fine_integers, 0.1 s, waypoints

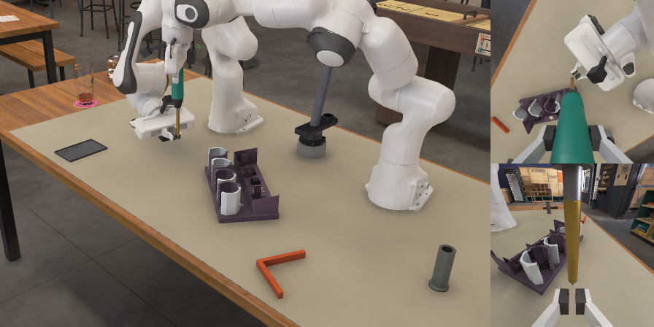R 428 -218 119, 17 96 -23, 99 -17 0, 7. L 430 -199 322, 1 -1 -100, -77 -64 0, 36. Camera 1479 1069 888, -65 -61 -46, -70 72 4
42775,-21848,11949,-15163,-12773,-12028,729,43047,-19910,32181,28408,-13321,273,3588

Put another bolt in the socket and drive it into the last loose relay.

43557,-27470,12723,-16412,-13822,-10961,1129,42921,-19472,32596,28438,-13259,279,2625
